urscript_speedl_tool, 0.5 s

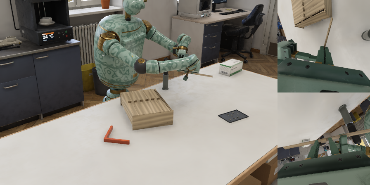R 321 650 1766, 8 58 81, -98 -11 18, 32. L 261 650 1800, -19 79 -58, 7 60 80, 3. Base. Camera 834, 0 41 91, 100 0 0

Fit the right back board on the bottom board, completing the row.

speedl(in_tool([0.000, 0.001, 0.010, 0.00, -0.01, 0.00]), a=5) # right
rq_move(180) # right
speedl(in_tool([0.001, 0.001, 0.001, 0.00, 0.00, 0.00]), a=5) # left
rq_move(255) # left
set_base([0.000, 0.000, 0.000])
